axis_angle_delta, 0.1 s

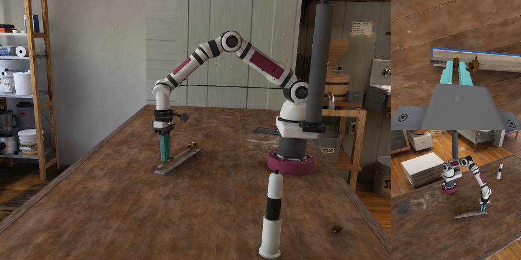R 459 94 45, -5 1 -100, -35 -94 1, 11. Camera 251 1308 470, 8 -96 -25, -100 -9 2

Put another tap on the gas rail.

position: -0.1 0.0 -0.2; rotation: 0.21 -0.98 -0.01 0.4; gripper: 0.0
